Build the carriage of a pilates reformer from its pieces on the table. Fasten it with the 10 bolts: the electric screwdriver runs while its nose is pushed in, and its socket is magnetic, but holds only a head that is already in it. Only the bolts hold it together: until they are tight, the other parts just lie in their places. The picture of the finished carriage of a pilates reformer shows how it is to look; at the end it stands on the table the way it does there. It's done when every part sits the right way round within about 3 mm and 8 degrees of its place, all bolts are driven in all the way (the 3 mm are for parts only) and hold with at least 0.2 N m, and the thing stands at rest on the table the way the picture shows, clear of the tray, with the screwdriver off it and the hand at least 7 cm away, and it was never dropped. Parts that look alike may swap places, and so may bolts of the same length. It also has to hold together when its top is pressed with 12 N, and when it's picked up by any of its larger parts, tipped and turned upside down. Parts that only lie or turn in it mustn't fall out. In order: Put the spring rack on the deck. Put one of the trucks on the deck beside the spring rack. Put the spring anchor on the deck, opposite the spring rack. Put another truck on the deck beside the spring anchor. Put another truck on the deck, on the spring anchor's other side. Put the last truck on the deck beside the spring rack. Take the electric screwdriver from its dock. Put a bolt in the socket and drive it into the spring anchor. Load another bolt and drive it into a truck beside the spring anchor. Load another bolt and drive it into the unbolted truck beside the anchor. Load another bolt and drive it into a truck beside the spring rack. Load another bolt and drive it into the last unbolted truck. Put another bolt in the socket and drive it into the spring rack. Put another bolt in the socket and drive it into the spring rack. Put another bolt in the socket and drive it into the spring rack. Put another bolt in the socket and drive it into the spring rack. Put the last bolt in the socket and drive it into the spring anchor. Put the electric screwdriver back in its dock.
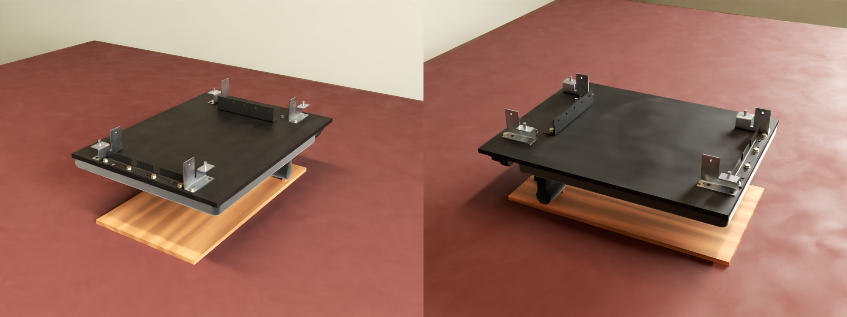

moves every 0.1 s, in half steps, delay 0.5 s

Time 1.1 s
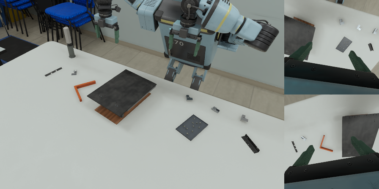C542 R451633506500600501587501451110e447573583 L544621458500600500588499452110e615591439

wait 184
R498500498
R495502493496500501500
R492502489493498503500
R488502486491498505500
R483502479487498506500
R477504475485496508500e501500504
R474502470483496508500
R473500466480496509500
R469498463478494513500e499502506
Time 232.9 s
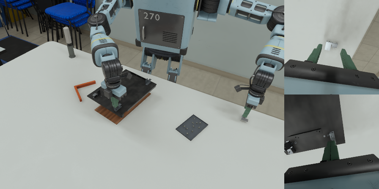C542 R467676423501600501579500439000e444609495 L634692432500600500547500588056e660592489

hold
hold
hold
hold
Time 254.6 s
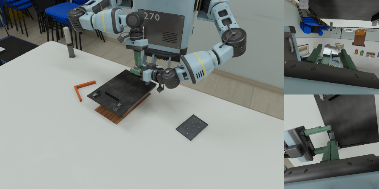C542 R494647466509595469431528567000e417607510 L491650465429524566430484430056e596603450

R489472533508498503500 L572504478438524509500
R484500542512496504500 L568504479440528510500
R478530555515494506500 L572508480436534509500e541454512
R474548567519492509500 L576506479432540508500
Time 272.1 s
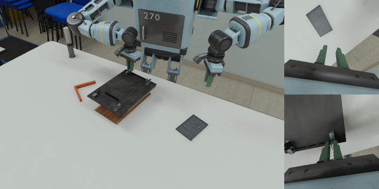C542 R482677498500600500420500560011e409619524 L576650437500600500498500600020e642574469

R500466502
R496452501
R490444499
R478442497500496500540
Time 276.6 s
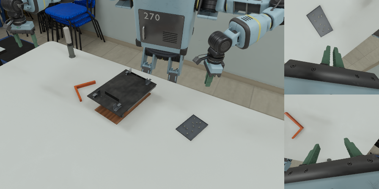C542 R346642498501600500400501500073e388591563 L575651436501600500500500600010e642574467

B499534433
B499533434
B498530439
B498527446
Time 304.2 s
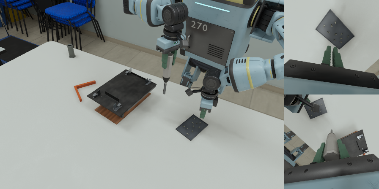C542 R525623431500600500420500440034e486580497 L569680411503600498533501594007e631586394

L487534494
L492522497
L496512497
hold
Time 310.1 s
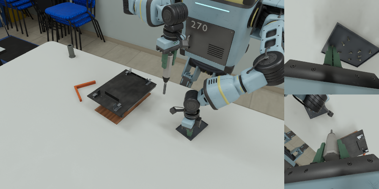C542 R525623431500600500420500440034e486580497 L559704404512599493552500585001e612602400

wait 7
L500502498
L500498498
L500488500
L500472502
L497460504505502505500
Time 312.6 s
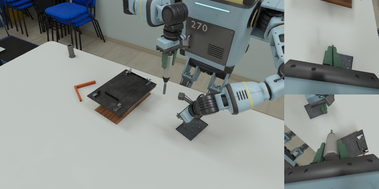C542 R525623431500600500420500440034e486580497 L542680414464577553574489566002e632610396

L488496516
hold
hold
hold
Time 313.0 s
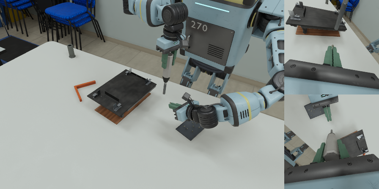C542 R525623431500600500420500440034e486580497 L532670421447543573580499559002e632623401

hold
hold
hold
hold
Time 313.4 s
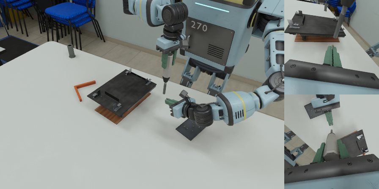C542 R525623431500600500420500440034e486580497 L528669425446538575581500559002e630624402

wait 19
R500498500500508500500
R500496500500520500500
R502496502500540500500
R502496502500564500500
R500498502500578500500
R500498502500580500500
R500498502500580500500
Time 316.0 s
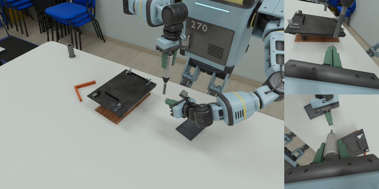C542 R525623431500600500417501444034e486580497 L528669425446538575581500559002e630624402

R500496502500580500500
R500496500500566500500
R500498500500546500500
R502498500500526500500
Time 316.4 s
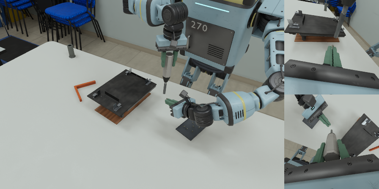C542 R525623431501600500401501489034e486580497 L528669425446538575581500559002e630624402

hold
R500498500500502500500
hold
hold
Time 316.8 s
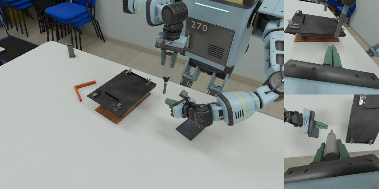C542 R525623431501600500409501542034e486579497 L528669425446538575581500559002e630624402

hold
hold
hold
hold
hold
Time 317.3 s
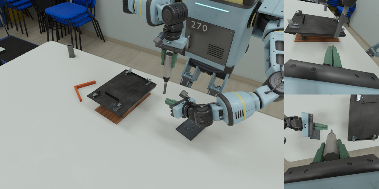C542 R525623432501600500413501549034e486579497 L528669425446538575581500559002e630624402

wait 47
L500500502
L494500511
L489500523
L488502527
L490502525
L494500515
L497500504500498502500
L500500500
hold
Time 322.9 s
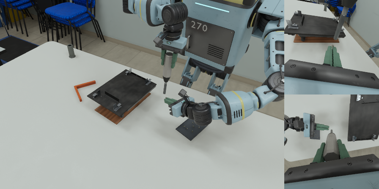C542 R525623431501600500413501549034e486579497 L527669427446538575581500559002e629625403

hold
hold
hold
hold
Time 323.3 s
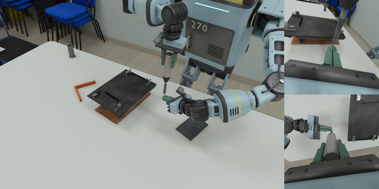C542 R525623432501600500413501549034e486579497 L526669431445538575581500559002e628625403

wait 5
L502498500
L502496498500502498500
L500494498
L500490500
L502490500
hold
L500496500
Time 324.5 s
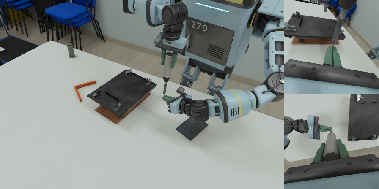C542 R525623432501600500413501549034e486579497 L526669431445538574580500559002e629626403

L500496500
L500496500
L500496500
hold
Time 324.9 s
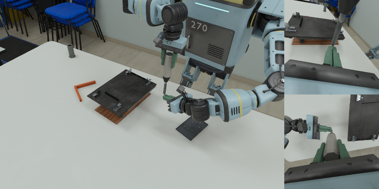C542 R525623432501600500413501549034e486579497 L526667431446538575581500559002e629624402

hold
L500496500
hold
hold
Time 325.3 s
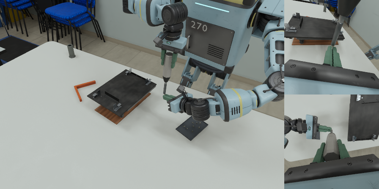C542 R525623431501600500413501549034e486579497 L526666430446538575581500559002e629624402

hold
hold
hold
hold
hold
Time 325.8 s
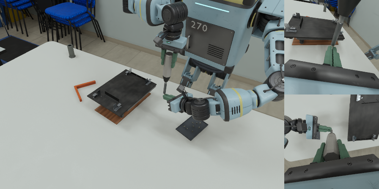C542 R525622431501600500413501549034e486579497 L526666430446538575581500559002e629624402

hold
hold
L500496500502500502500
L500498502
hold
L500498502
L497498504
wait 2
L500496502
L499496504
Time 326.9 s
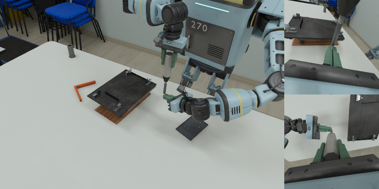C542 R525622432501600500413500549034e486579497 L526666431446538575581500559002e629624402

hold
hold
hold
hold
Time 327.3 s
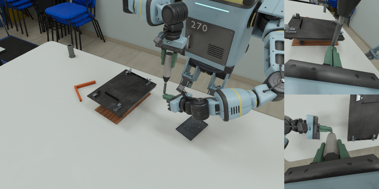C542 R525622432500600500413500549034e486579497 L526666431446538575581500559002e629624402

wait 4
L500500500
L502500498
hold
R500498500 L502498498
L500498498
L501498496
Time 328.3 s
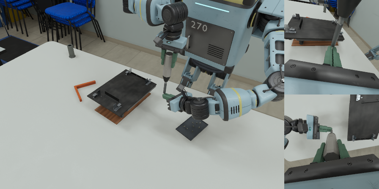C542 R525622432501600500413500549034e486579497 L526666431446538575581500559002e629624402

L503500496
hold
L502500498
hold
hold
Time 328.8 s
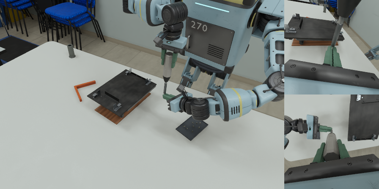C542 R525622431501600500413501549034e486579497 L526666431446538575581500559002e629624402

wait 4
R500498502502490502500
R500498502502480502500
R500498502502468502500 L500498500
R500498502502456502500
R500500502502442502500 L498498502
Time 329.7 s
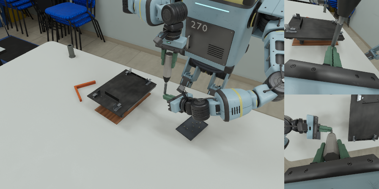C542 R525623431501600499413502549034e486579497 L526666431446537575581500559002e629624402

R500500502502428502500
R500500500502422500500 L500496502
R500500500502422500500
R502500500500434502500
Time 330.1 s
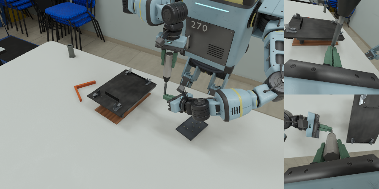C542 R525622431501600499406501535034e486580497 L526666431445538575581500559002e629624402

R502498500500446502500 L500500500
R500498500500460500500
R500498500500472500500
R502498500500486500500
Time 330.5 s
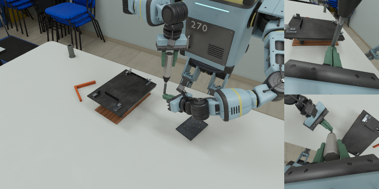C542 R525623432501600500401501485034e486580497 L526666431446538575581500559002e629624402

R502496500500496500500
hold
hold
R500498500
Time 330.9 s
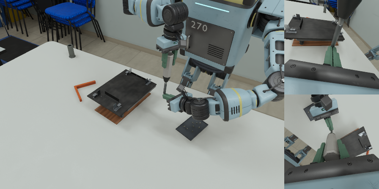C542 R525623431501600500416501445034e486581497 L526666431445537575581500559001e629624402

hold
hold
L500502502498500500514
L500502502498500500508
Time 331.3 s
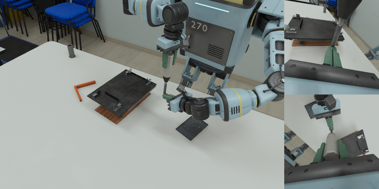C542 R525623431501600500420500440034e486581497 L526666431446537575581500559002e629624402

hold
hold
hold
hold
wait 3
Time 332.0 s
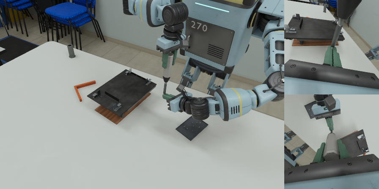C542 R525623432501600500420501440034e486581497 L526666431446538575581500559002e629624402

hold
hold
hold
R500498500500506500500 L502500498
R498496500500516500500 L503506496
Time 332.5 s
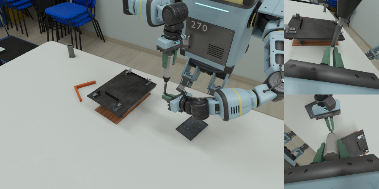C542 R525623431501600500420501440034e486581497 L526666431446538575581500559009e629624402

R498496500500532500500 L505512493
R500498500500556500500 L508512489
R500498500500578500500 L512508484
R500496500500592500500 L515504478
R500496500500590500500 L517500478
R500498502502576500500 L514498484
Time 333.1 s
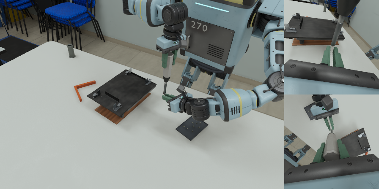C542 R525623431501600500415501447034e486581497 L526667430446538575581500559009e629624402

R500498502502560500500 L508500489
R500498500500546500500 L503500496
R500498500500530500500
hold
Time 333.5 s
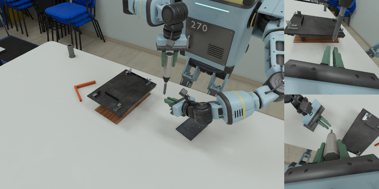C542 R525623431501600499400501505034e486580497 L529668426446538575581500559009e630625403

hold
hold
hold
hold
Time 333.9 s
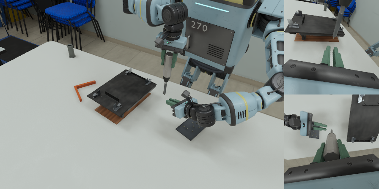C542 R525623431501600500411501546034e486580497 L530668425446538575581500559009e632625402

hold
hold
hold
hold
R500498500500502500500
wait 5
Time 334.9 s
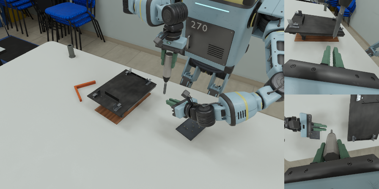C542 R525623432501600500412500548034e486580497 L530668425446538575581500559009e632625402

hold
hold
hold
hold
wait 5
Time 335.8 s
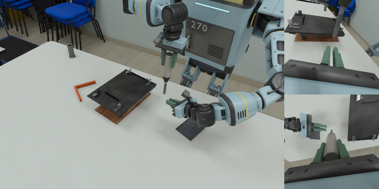C542 R525623431501600500413500549034e486580497 L530668425446538575581500559009e632625402

hold
hold
hold
hold
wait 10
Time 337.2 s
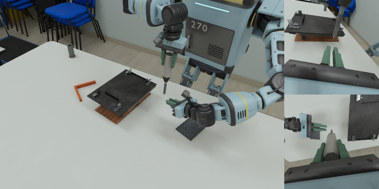C542 R525623431501600500413500549034e486580497 L530668425446538575581500559009e632625402

hold
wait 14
R494496501 L504502499501496492500e501488494
R481496503 L508506497503492480500
R465498507 L515514494506484460500
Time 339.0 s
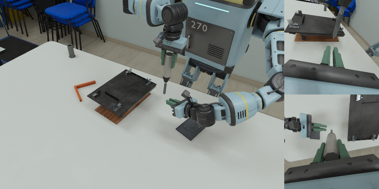C542 R525623431501600500413500549034e486580497 L530668425446538575581500559009e632625402

R448500511 L523524493507476440500
R431498514 L530524490506468430500
R415496518 L532524488504464428500
R408496521 L532526486502458428500
R408496519 L532528486498450427500e480428485
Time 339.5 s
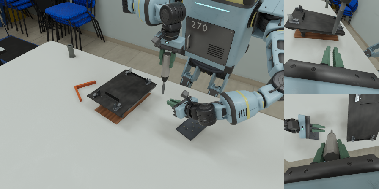C542 R522623432501600500413500549034e485580498 L532669424447543573578491562009e632622401

R415498516 L536528485496444429500
R423496515498500502500 L539526483492440430500
R425496516 L539526483489436434500
R421494517 L537524483486436441500e450430507
